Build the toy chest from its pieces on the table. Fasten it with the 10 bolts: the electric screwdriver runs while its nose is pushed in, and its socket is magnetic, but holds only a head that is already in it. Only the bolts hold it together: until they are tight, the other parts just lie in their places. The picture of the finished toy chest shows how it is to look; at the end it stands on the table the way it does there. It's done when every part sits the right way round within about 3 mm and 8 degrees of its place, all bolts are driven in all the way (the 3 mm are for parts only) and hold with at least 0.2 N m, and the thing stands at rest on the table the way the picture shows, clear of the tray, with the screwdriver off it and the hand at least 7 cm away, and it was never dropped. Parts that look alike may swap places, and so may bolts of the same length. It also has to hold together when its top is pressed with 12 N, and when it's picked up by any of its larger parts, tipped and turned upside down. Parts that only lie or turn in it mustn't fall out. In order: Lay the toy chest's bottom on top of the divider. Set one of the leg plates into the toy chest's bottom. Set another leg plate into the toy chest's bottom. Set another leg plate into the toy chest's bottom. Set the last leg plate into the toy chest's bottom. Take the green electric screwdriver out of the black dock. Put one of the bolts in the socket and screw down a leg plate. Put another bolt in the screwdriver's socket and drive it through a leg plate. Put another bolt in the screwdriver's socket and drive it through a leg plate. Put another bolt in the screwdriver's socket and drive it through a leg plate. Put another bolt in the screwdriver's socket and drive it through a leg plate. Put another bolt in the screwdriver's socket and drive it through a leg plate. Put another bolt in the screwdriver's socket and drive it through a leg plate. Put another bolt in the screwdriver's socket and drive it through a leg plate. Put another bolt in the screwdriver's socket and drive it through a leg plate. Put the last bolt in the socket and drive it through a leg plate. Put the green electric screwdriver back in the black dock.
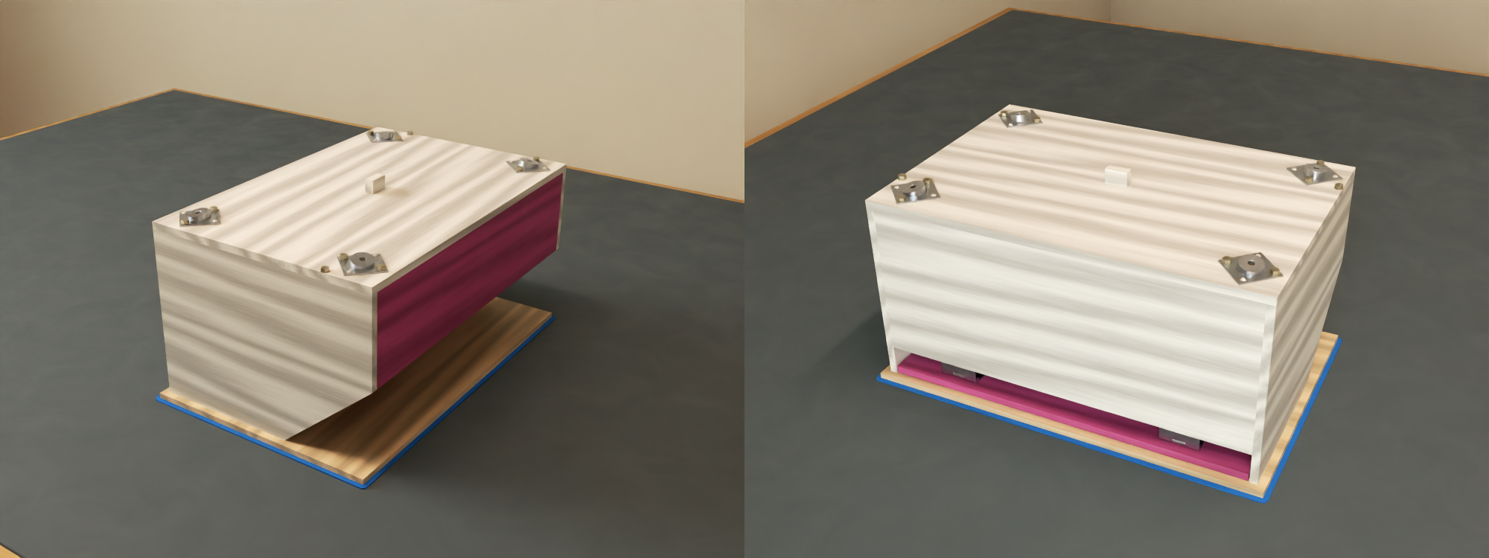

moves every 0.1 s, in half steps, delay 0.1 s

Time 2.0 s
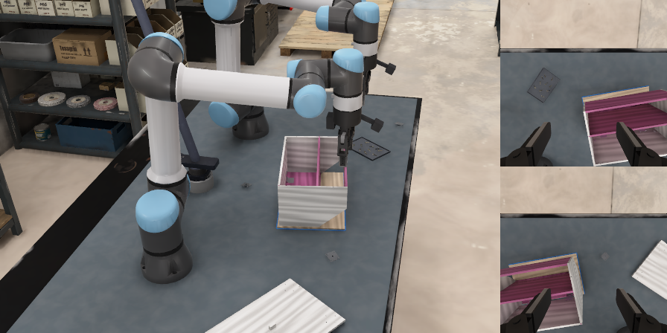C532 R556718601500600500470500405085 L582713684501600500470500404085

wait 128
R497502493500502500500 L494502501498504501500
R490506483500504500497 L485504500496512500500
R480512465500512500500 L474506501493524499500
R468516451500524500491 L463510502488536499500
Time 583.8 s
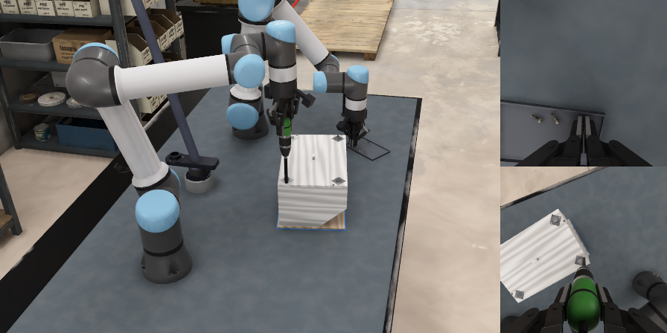C532 R515703620500600500439500420035 L584784734497600504429496571002

R500496500 L496478495495486504500
R501492502 L494464492493474508500
R501486502 L490456487489458514500
R500480500 L490452483487446519500
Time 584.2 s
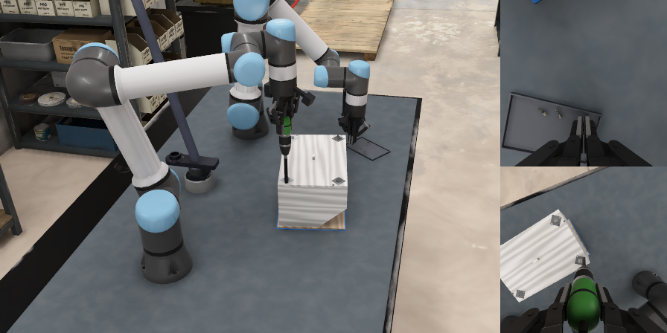C532 R515701620500600499439500420035 L582778733492600497417495556002

R501476502 L487450477485436525500
R503480507 L486452475485430529500
R509480515500498500500 L485458472487432533500
R518476529500494500500 L484460470490432536500
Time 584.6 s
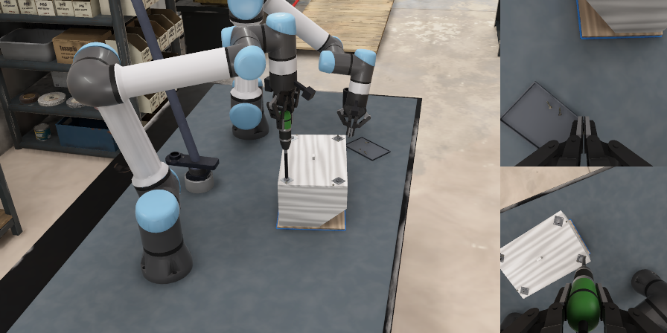C532 R516697621501600500440500420035 L579768728478596480403480511002

R527472543500488500500 L485462467492434539500
R533468557500482500500 L484466466493436543500
R540468567502476499500 L481466465495436546500
R539474570503474501500 L481466465499438549500
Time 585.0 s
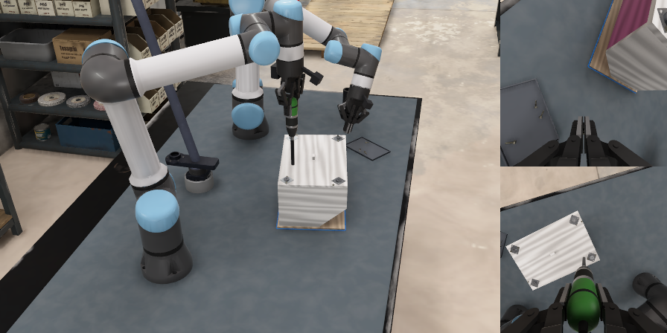C532 R523690633501600500451500413035 L575760720466586462418453467002

R539478570501472502500 L481466465499442551500
R540480572500472500500 L481468465500444553500
R542482575502472499500 L480468463505446557500
R542484575502472499500 L480468463505450559500
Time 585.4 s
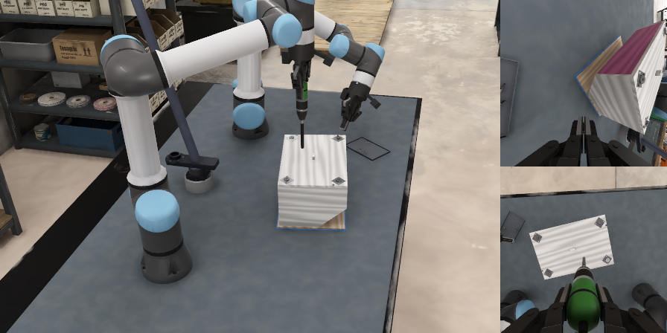C532 R531686649500600500470500405035 L571753713455572447462431439002

R542486575502472499500 L480470461506452561500
R541488574502472499500 L480472461507456563500
R539490570502474499500 L480472461509460566500
R536494563500480500500 L480474461512462567500
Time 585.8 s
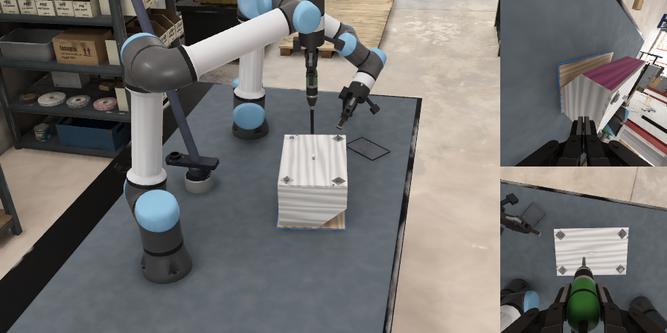C532 R540683665501600500490500400035 L566746704446553434517430430002

R531498552500486500500 L477474460512466569500
R526502541502492499500 L475476461513470571500
R519502531502496499500 L475478461514474573500
R511502519 L477480460513478571500
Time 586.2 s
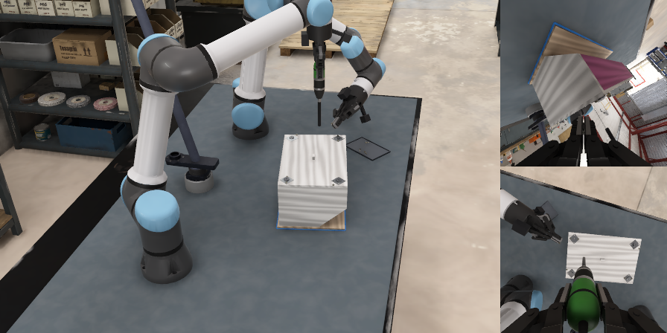C532 R546684674501600500497500400035 L561741696441531426562459433002

R506502508 L474480459513482567500
R502500504 L471482456512486554500
L468486455508492540500
L470492459504496527500
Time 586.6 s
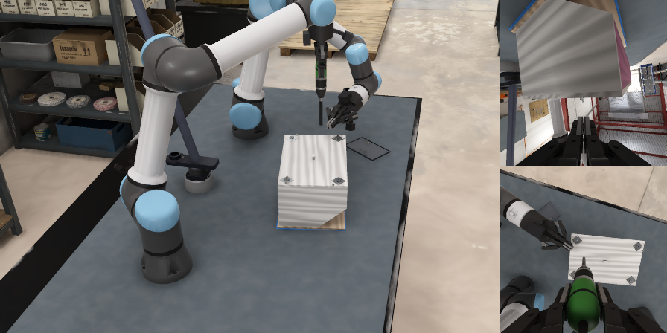C532 R547684676501600500498500400035 L555737686440514422579494438002

L475496465502498514500
L483500477501498506500
L491500486
hold
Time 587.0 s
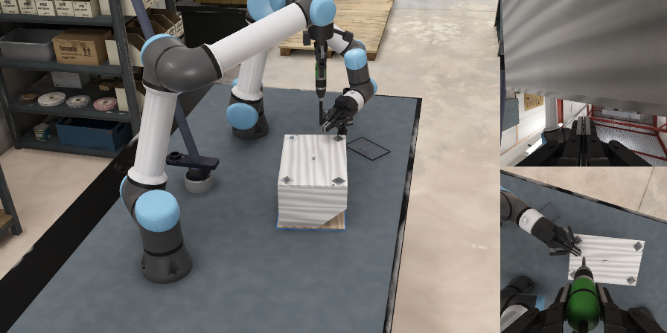C532 R547684676501600500497500400035 L551737681440510421580500439002

L499500498
hold
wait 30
L500500500502500499500
L500500500503500497500
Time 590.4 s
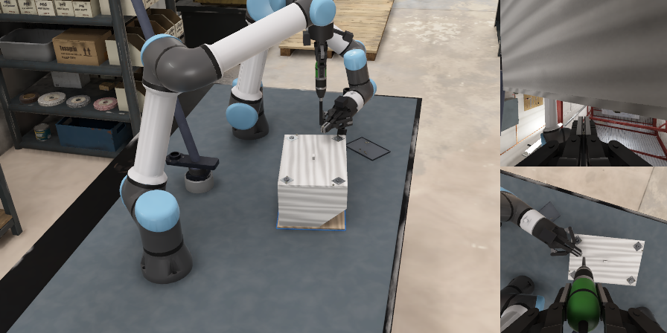C532 R547684676501600500497500400035 L551737681440511421580500439002

L500500500505500496500
L500500500505500496500
L500500500505500496500
L500500500505500496500
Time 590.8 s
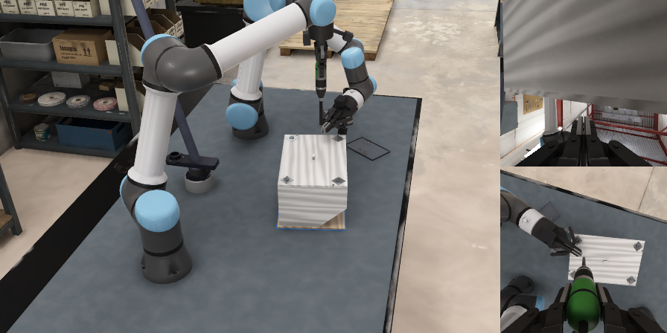C532 R547684676501600500497500400035 L551737681440515421580500439002

L500502500505500497500
hold
L500500500500500500500
hold
